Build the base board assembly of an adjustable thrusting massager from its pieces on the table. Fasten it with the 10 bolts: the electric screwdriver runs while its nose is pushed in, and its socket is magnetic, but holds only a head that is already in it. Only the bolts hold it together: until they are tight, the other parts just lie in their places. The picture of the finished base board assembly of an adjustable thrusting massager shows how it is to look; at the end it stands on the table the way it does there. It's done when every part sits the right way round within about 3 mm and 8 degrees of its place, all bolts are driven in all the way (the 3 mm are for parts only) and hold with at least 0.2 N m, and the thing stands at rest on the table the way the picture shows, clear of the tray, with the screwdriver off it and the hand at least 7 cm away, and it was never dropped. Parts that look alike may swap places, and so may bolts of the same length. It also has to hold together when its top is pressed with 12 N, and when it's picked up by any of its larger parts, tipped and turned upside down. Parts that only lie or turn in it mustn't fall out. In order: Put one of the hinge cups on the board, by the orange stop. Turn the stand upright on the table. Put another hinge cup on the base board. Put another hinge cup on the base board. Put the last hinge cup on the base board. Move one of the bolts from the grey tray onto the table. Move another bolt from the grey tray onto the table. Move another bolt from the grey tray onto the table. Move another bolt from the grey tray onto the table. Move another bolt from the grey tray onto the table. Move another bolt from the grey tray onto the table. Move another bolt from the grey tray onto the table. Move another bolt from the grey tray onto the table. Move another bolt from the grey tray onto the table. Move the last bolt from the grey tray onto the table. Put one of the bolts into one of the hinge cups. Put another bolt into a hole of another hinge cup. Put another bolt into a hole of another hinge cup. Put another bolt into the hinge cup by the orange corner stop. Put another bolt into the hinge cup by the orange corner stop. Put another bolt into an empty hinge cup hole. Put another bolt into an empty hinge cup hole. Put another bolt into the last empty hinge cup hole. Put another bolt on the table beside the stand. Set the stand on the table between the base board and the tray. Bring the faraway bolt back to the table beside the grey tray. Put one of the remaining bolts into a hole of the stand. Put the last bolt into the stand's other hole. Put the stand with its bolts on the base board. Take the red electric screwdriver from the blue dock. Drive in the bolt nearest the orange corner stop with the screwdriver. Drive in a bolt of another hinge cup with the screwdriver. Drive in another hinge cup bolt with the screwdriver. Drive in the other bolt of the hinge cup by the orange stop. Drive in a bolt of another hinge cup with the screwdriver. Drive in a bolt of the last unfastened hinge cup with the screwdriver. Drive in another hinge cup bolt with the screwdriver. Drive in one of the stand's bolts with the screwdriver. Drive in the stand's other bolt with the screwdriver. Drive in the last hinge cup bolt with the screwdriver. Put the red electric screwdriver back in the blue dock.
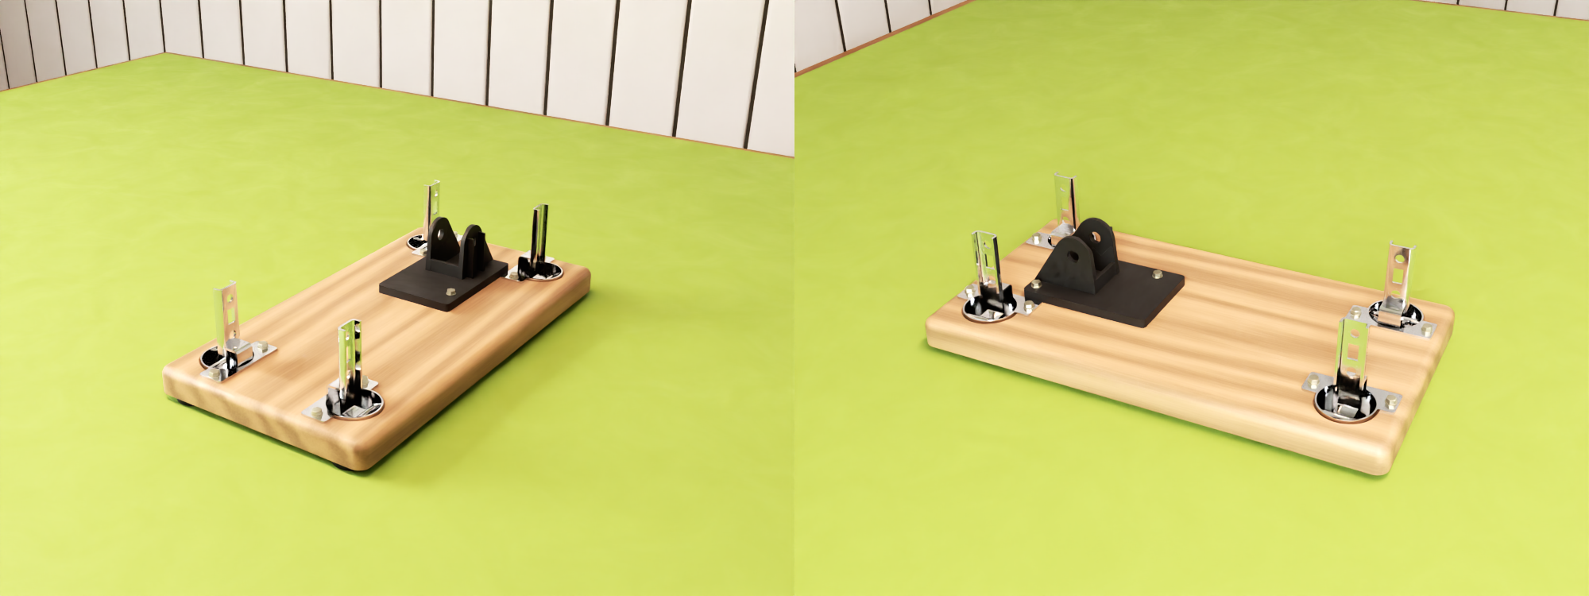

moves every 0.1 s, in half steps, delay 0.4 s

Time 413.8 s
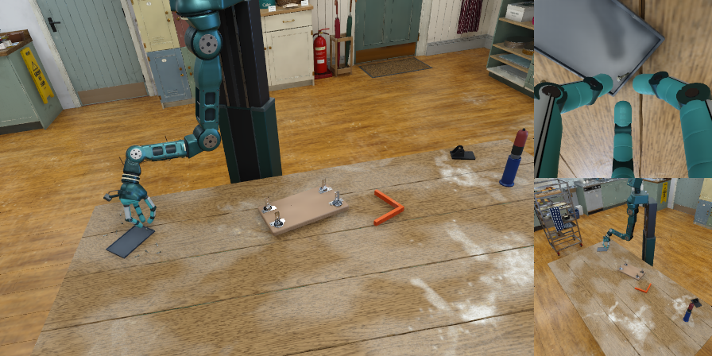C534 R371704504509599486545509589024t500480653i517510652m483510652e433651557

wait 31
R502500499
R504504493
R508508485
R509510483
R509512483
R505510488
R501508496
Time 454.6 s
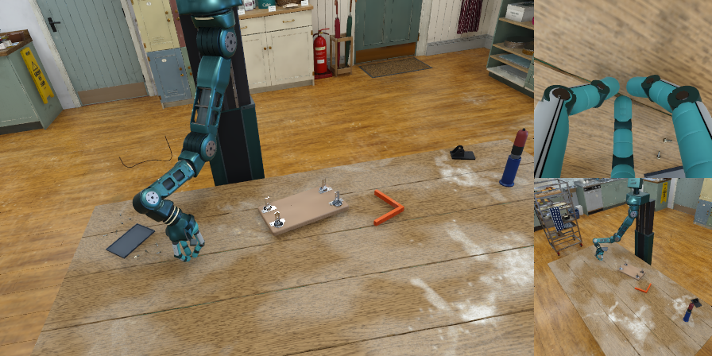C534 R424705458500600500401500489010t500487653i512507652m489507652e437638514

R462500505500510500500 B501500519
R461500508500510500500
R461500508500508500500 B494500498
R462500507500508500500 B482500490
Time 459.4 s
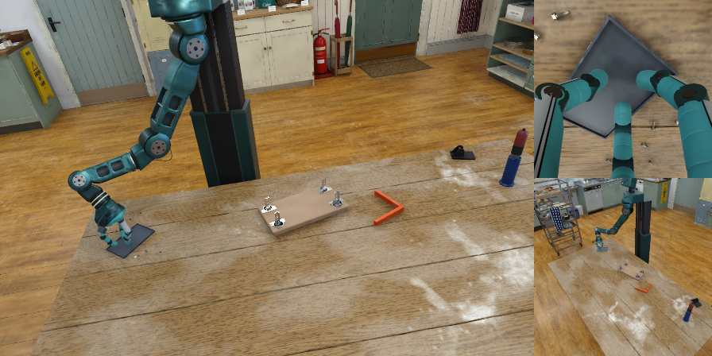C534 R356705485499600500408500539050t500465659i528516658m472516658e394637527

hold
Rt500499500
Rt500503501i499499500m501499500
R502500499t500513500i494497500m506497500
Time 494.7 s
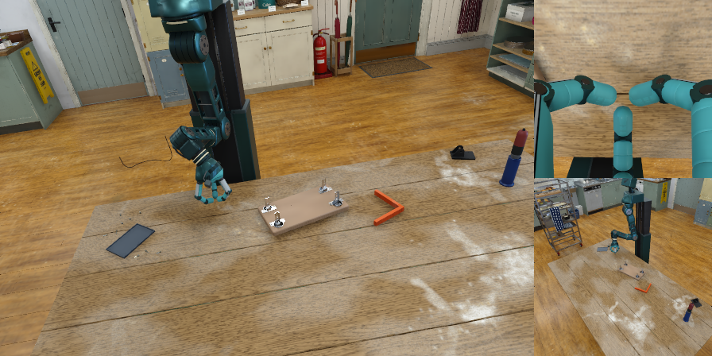C534 R439685499502600491409505540015t500484636i513508636m487508636e441651571

R394512496498532499500
R395514498497534497500
R398514500497534497500
R400514501495532497500
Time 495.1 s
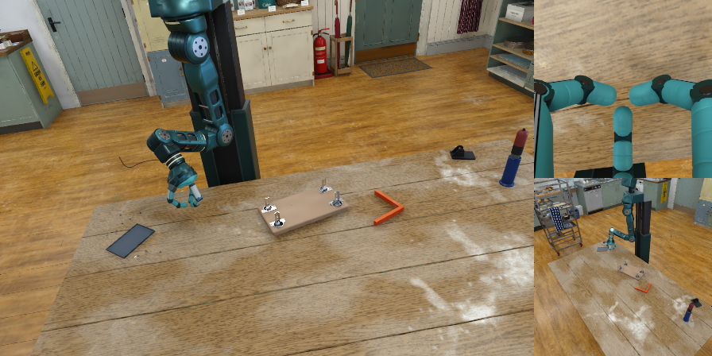C534 R417685497502599487421510560015t500484636i513508636m487508636e444652562

R399516505495530497500
R398518508497530497500
R398520510496532495500
R400522514496532495500
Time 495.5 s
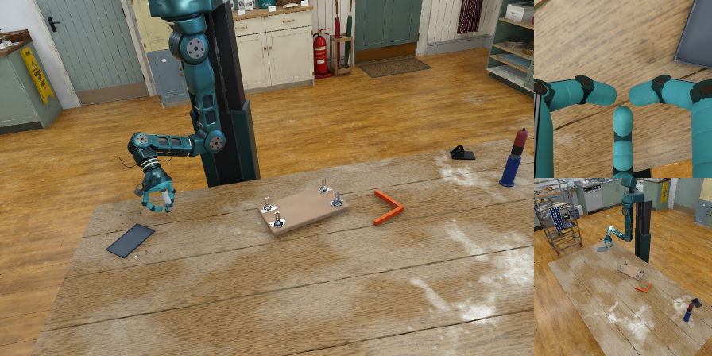C534 R394688497502599484439514578015t500484636i513508636m487508636e437653554

R401524518496530495500
R403526519496530495500
R406530520496530495500
R415538517499526496500
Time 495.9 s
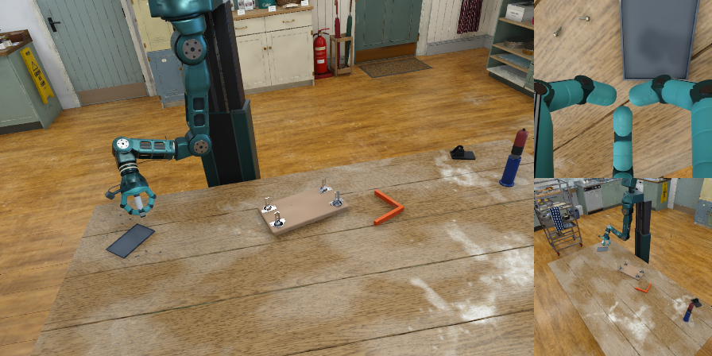C534 R372692499503598480459519589015t500484636i513508636m487508636e426652549

R429546515499522496500
R453544510499514498500
R475534506498508501500
R490522501
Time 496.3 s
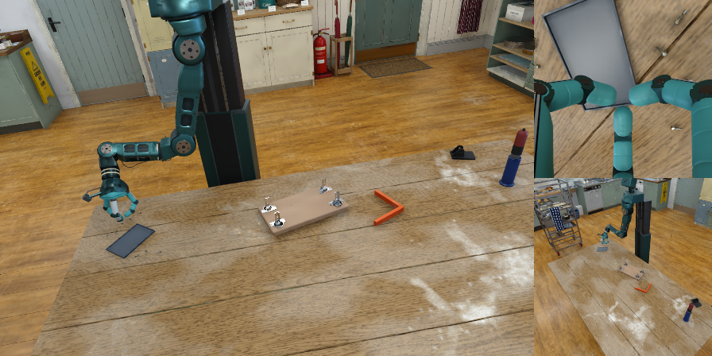C534 R351699503503597477481523595015t500484636i513508636m487508636e412649548

R498512501
R500504500
hold
hold
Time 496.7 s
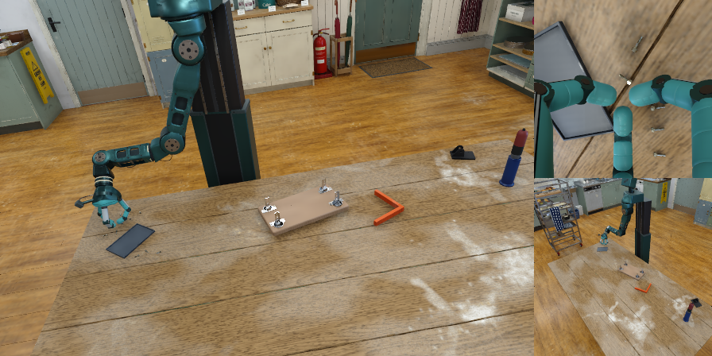C534 R342707505503597476490525596015t500484636i513508636m487508636e404646547

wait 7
R499506498
R497514497500498500500
R496518495500496500500
R498520494500496500500
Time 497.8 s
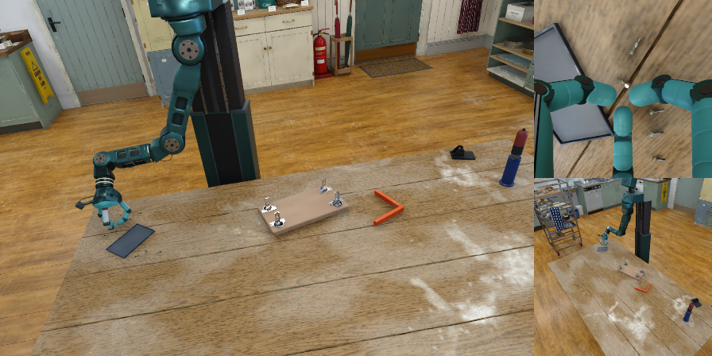C534 R342708505502597476490524596015t500484636i513508636m487508636e403646547

R499518496500496500500
R499512498
R499508498
R500508500
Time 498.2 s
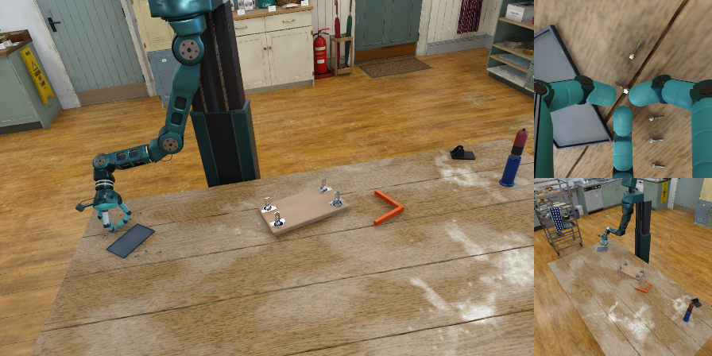C534 R342711504503597476489524596015t500484636i513508636m487508636e402645547

hold
Rt500501500
Rt500505500i496498501m504498501
hold
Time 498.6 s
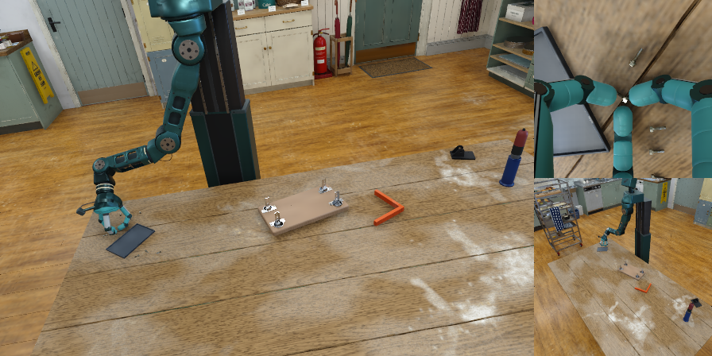C534 R341714503503597476487525596015t500484636i513508636m487508636e400644546

Rt500505500
Rt500505500i496497500m504497500
Rt500505500i495497500m505497500
Rt500504500m501500500
Rt500500499i498499498m502499498
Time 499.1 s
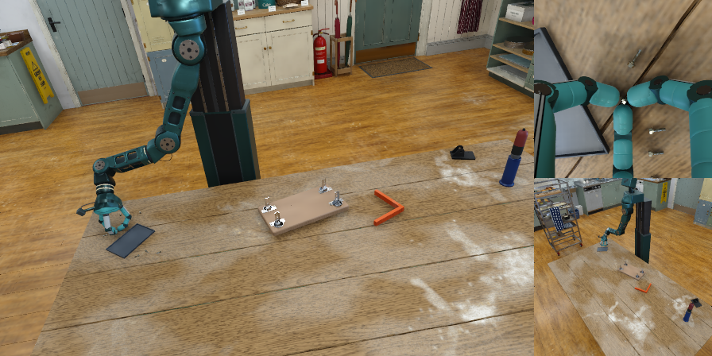C534 R341714504503597476487524596008t500488636i511506637m489506637e400644546

Rt500501498i496498496m504497496
Ri495497495m505497496
Rt500502499m506497496
Rt500502499
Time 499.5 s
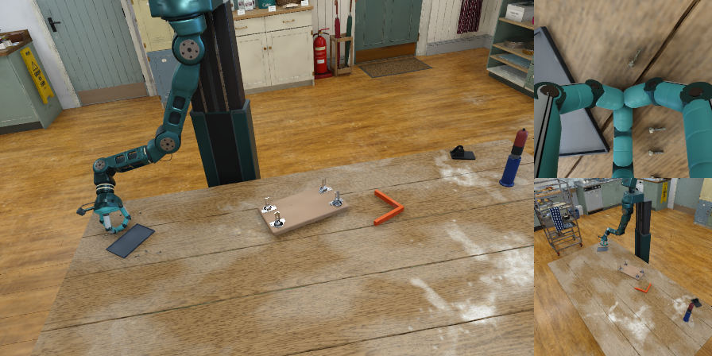C534 R341714504503597476487525596001t500493636i508505638m491505638e400644546

hold
hold
hold
hold
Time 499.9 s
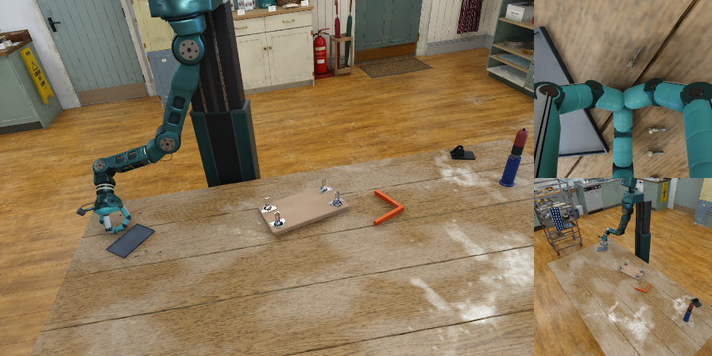C534 R341714504503597476487524596001t500493635i508505637m491505636e400644547

hold
R499496498t500501500i496498497m504498497
R499492498
R503486495502500501500
R508484491504500501500t500501500i497498498m503498498
R513486479509498502500
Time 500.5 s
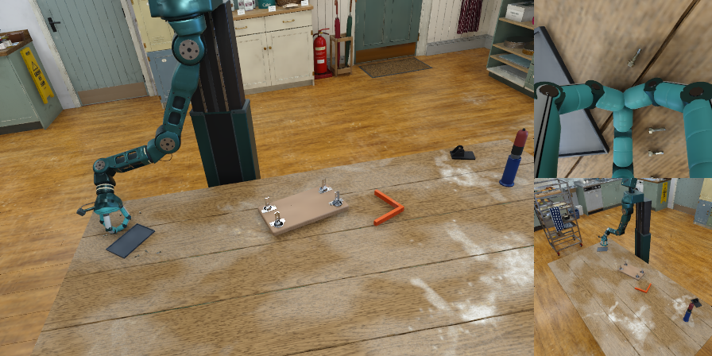C534 R341714504503597476487525596001t500493635i508505637m492505636e400644547

R517492468514496504500i498499498
R525492453518496505500t500501499m502499498
R533492444520496504500
R535490437525494505500
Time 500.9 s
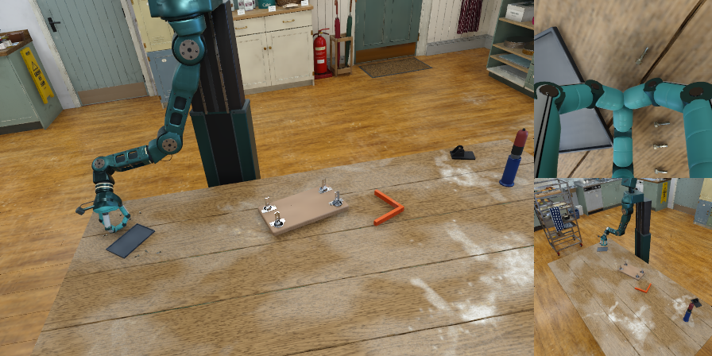C534 R342711502503598478487522597001t500492636i508504637m492505636e401645546

R536488433527494506500i498499499m502499499
R535486431527494506500
R537488430526494505500
R536488433526494505500
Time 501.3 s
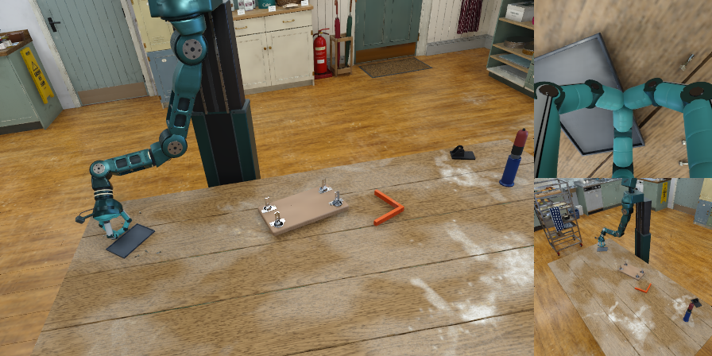C534 R348710492500600493483507598001t500492636i508504636m492505636e405646541

R534488440524494503500
R525494457517496501500
R515500474509498502500
R507504489504498501500
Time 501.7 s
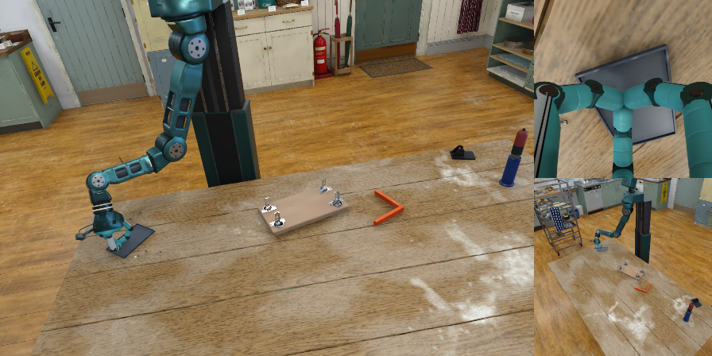C534 R356707477495599513479486597001t500492636i508504636m492505636e406644530

R503506497
hold
Ri499499499
Ri499499499
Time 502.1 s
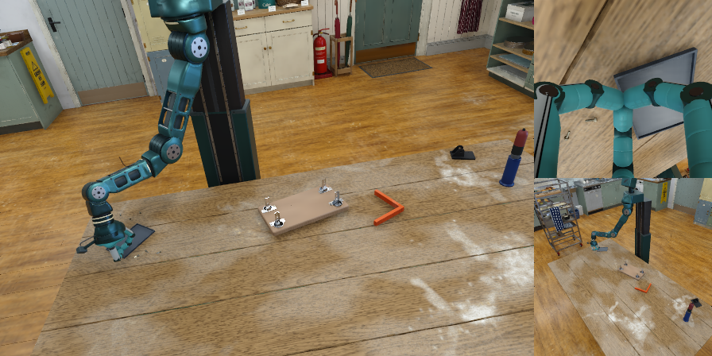C534 R361706470493597525476474594001t500492636i508504636m492505636e405640520

Ri499499499
Ri499499499
Ri499499499
Ri499499499
Ri499499499m501499499
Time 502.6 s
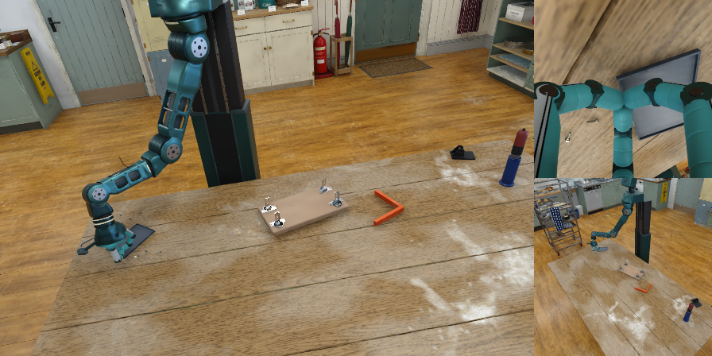C534 R361707469493597525476474594001t500492636i508504636m492505636e405639520

Ri499499499
Ri499499499
Ri499499499
Ri499499499
Ri499499499
Ri499499499
Ri499499499
Ri499498499
Ri499498499
Ri499498499
Ri499499499
Ri499499499
Ri499499499m501499500
Ri499499499
Ri499498499
Ri499498499m501499499
Ri499498499m501499499
Ri499498499m501499499
Ri499498499m501499499
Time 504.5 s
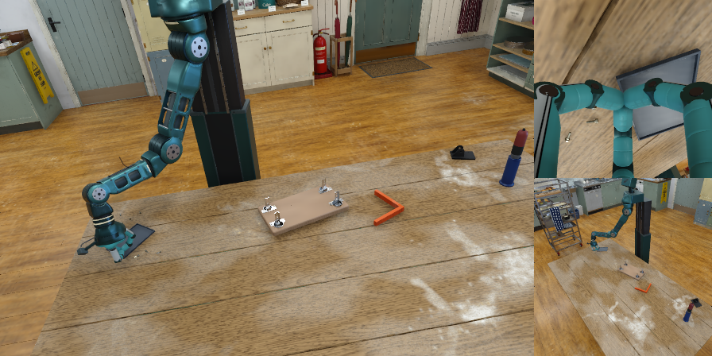C534 R361707469493597525476474594001t500492636i508504636m492505637e405639520

Ri499498499m501499499
Ri499498499m501499499
Ri499498499m501499499
Ri499498499m501499499
Ri499498499m501499499
Ri499498499m501499499
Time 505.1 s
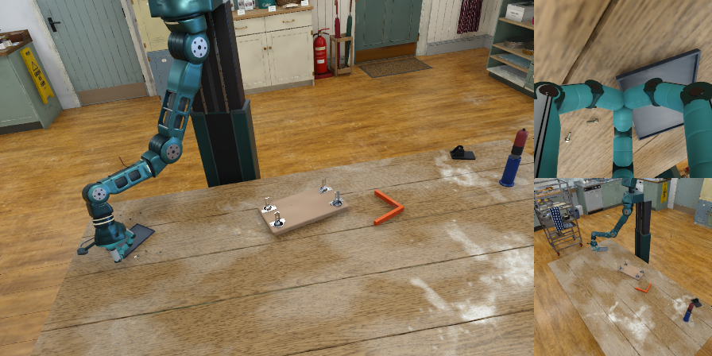C534 R361707469493597525476474594001t500492636i508504637m492505637e405639520

Ri499498499m501499499
Ri497498498m503498498
R497506505t500502499i496497497m505497497
R495510510
R495512512
R495512512
R495512512
R495512512
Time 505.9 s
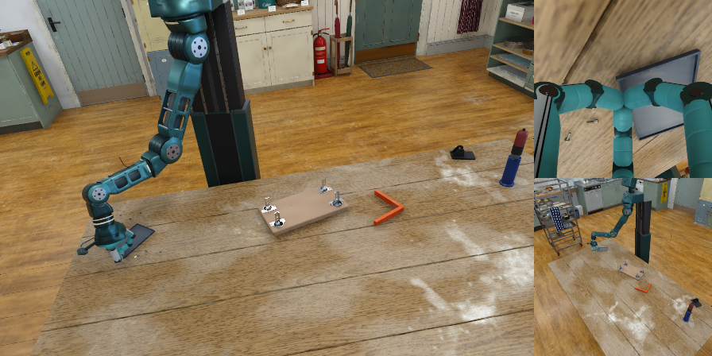C534 R361707470493597525476474594001t500492636i508504637m492505637e405639520

R498510509
R499508504
R500506500
hold
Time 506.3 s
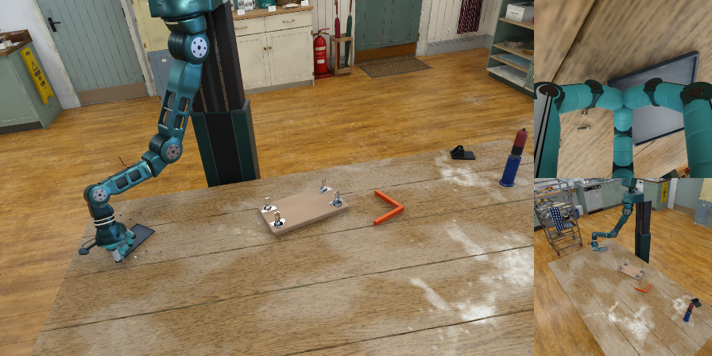C534 R360710472493597525476474594001t500492636i508504637m492504637e405640521

R501502498
R501502496
R501500496
R501498496
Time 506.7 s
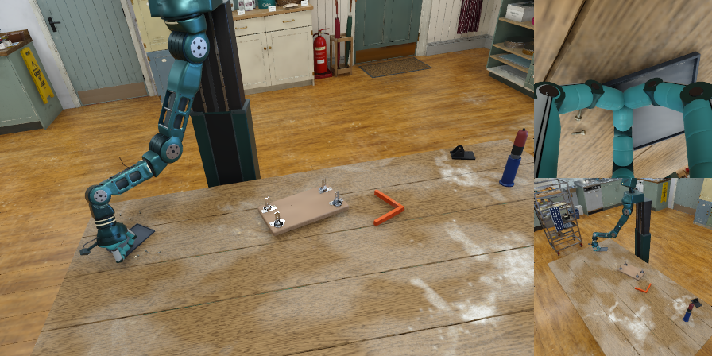C534 R359712474493597525476474594000t500493635i508505637m492505637e405640522

R501496496
R501496496
R500496494498500501500
R500496494496502499500
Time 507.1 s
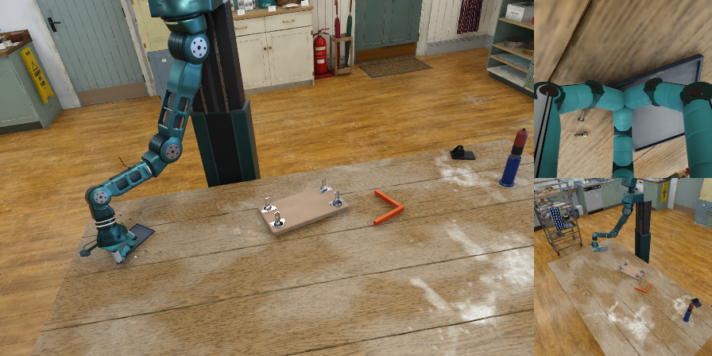C534 R359712473493597525476474594000t500493635i508505637m492505637e405640521

R503496495491502497500
R501498498486500496500
R501500498482498495500
R501500498477500494500
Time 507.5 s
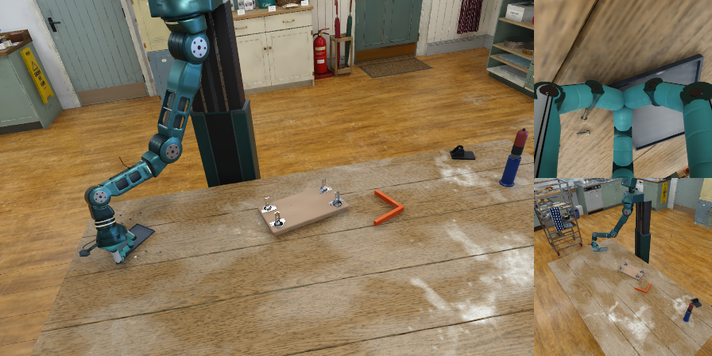C534 R360711472493597525476474594000t500493636i508505637m492505637e405640521

R499500498477500494500
R500500500477500494500m504498497
R500502500475500493500
R499502502470500492500
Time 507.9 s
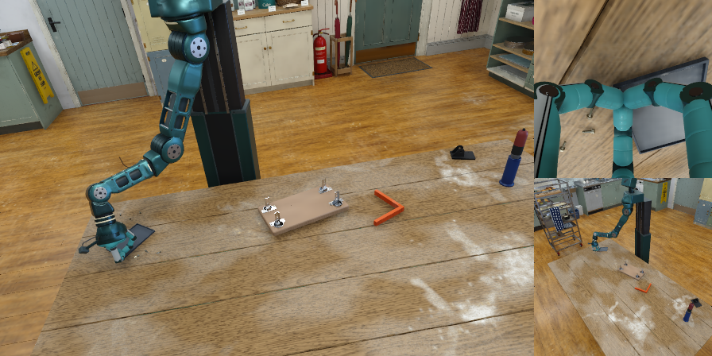C534 R360711471496599515475485596000t500492636i508504637m493504637e405641524

R499502502469500493500
R500502500469500493500
R500502500468500491500
R500504500470500492500
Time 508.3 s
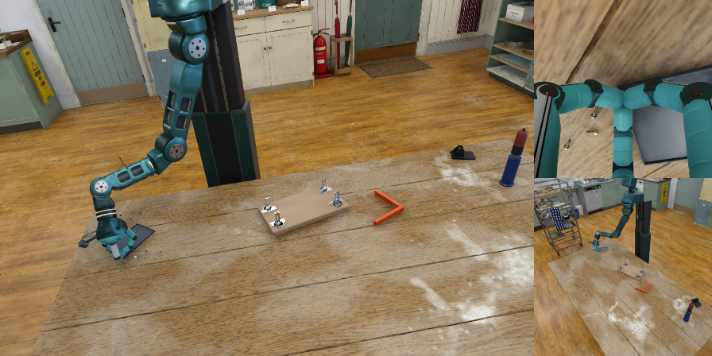C534 R360711470501600497475503597000t500492637i508504636m493504636e407644530

R501504502482500495500
R502504499495500497500
R502504499511500501500
R501502498525500505500
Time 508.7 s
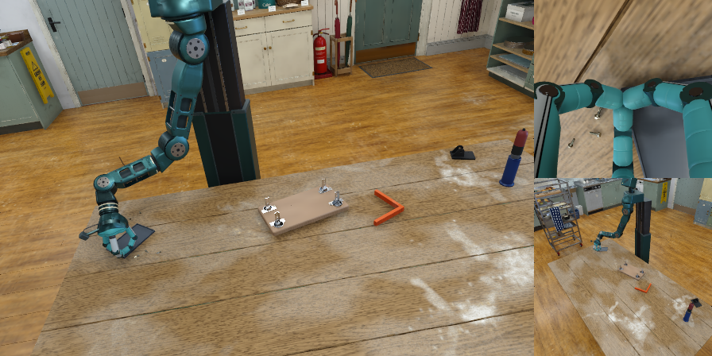C534 R360711470506596473476528593000t500492637i507504636m493504636e407645535

R501502498530500508500
R501502498530500508500
R502502499530500508500
R500502500530500508500
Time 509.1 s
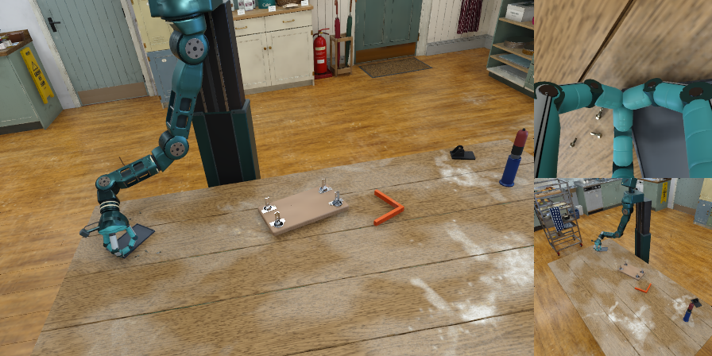C534 R360711470508594468477533591000t500491637i507504636m493504636e407645536

R499504498527500506500
R501502498525500507500
R502500499518500505500
R501498502
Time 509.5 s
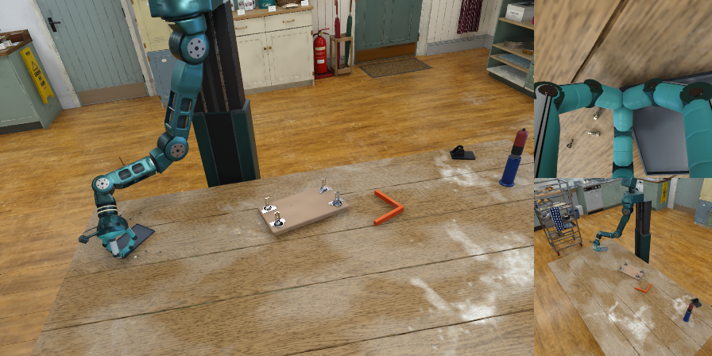C534 R360711470502599489476511596000t500492636i507504636m493504636e407644532

R499492502
R500488500
R502488499
R506490498
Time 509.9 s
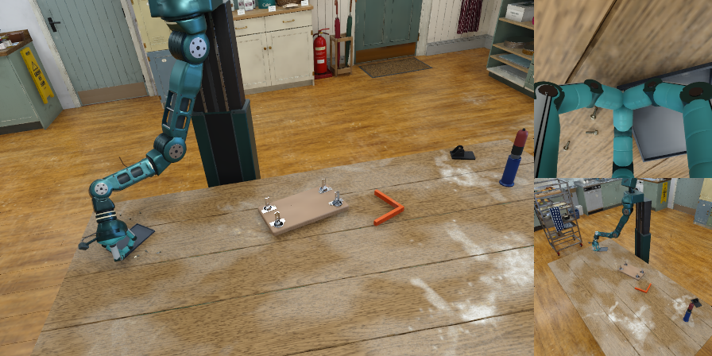C534 R360711470498600506476493597000t500492636i507504636m493504636e406643527

R513494494
R519496492
R513498496
hold
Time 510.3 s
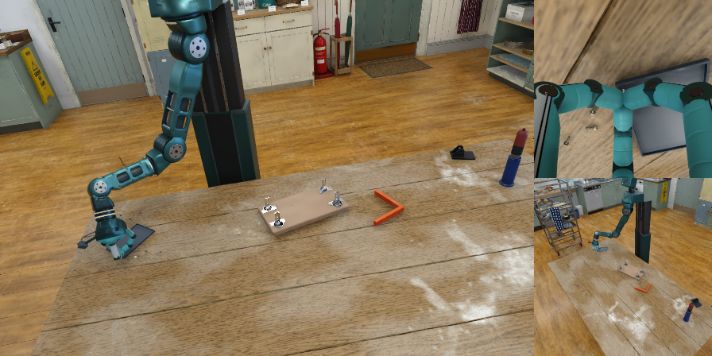C534 R360709470498600507476493597000t500492636i507504636m493504636e406643527

hold
hold
hold
hold
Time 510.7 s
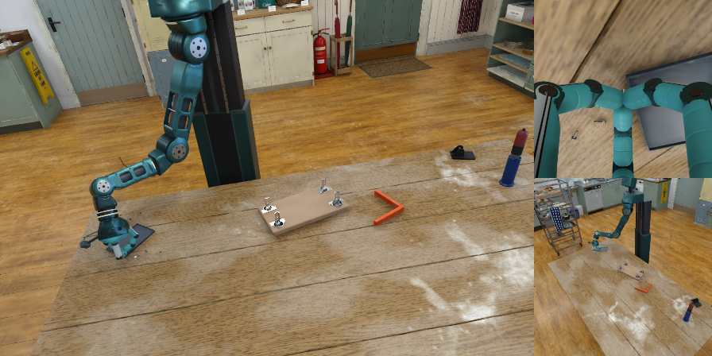C534 R363708469498600507476493597000t500492636i507504636m493504636e408644527

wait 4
R500498500
R502494499i497498498m503498498
R506488500500498500500t500502499
R516480504499492498500m502499498
R531476507498486499500
R552478512498480499500
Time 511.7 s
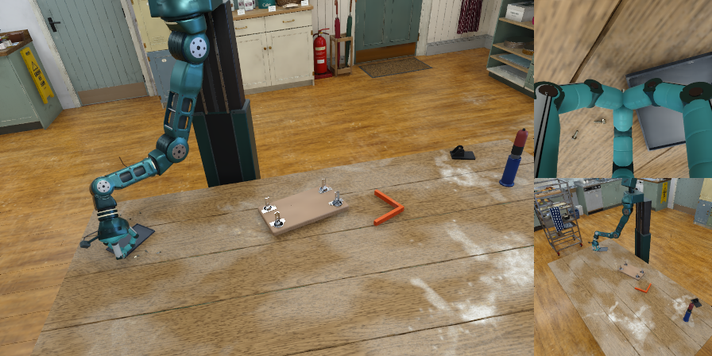C534 R363708469498600507476493597000t500492636i507504636m493504636e408644527

R565480516498474499500m502499499
R570484518498470499500i498499499
R574486517497468497500
R576488515497470497500
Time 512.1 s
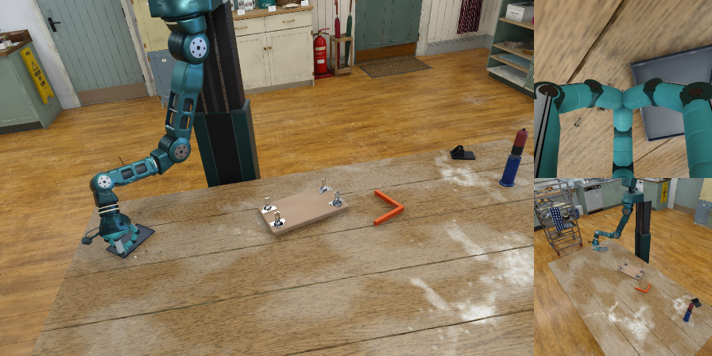C534 R367704470498600506470494595000t500492636i507504636m493504636e411645529

R576488515498470499500
R576488515498468499500
R577488514496468499500
R577488514496470499500
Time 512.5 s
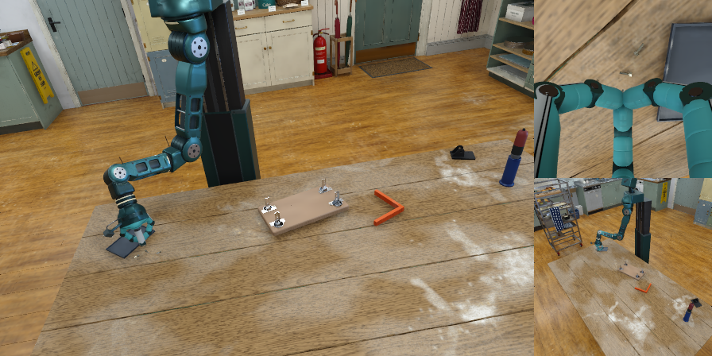C534 R382700474497600503450496587000t500492636i507504636m493504636e419649535

R576490515498470499500
R576490517498468499500
R576492517496468499500
R576492515496470499500
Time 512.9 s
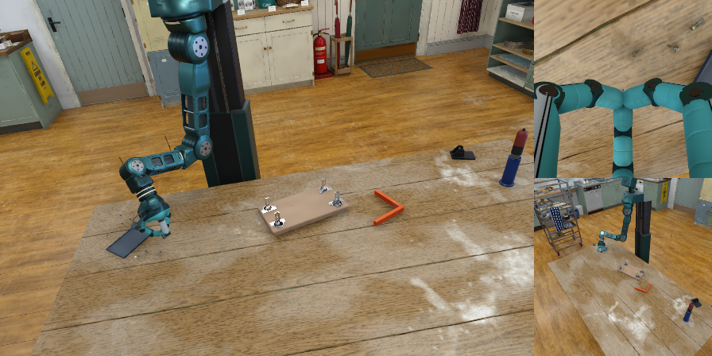C534 R399697477497600499431499572000t500492636i507504637m493504636e427651542

R576490515496470499500
R576492515496468501500
R576494515496468501500
R575494513496470501500
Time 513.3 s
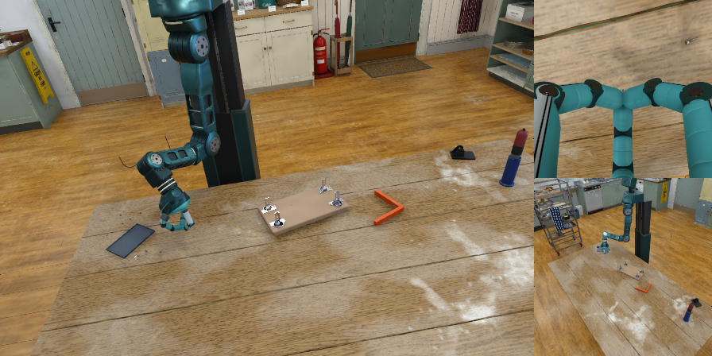C534 R416695480497600496416500554000t500492636i507504637m493504636e433652548

R575494513496470501500
R575494513498468501500
R573492513498468501500
R573492513496470501500
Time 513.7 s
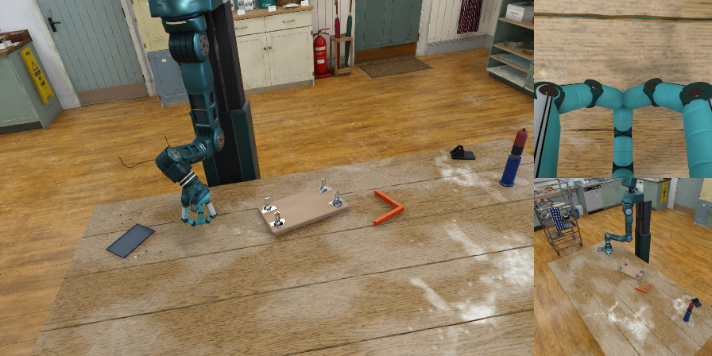C534 R432693483497600492406500533000t500492636i507504637m493504636e436653554

R574494515496470501500
R574496517496470501500
R576496517496468501500
R577496514497468503500
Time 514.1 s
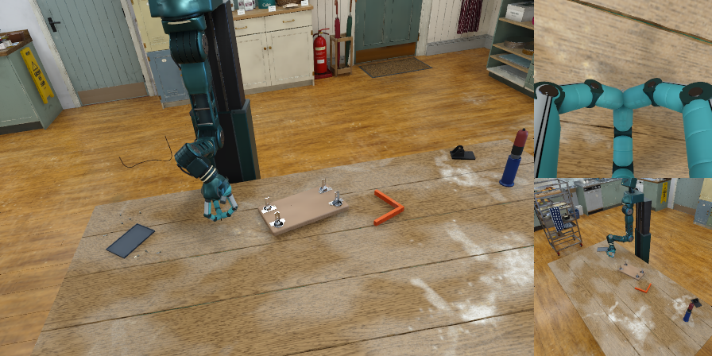C534 R449692486498599489400499510000t500492636i507504637m493504636e436652557

R577496512497470503500
R575498513497470503500
R571500514497470503500
R569500513497472503500
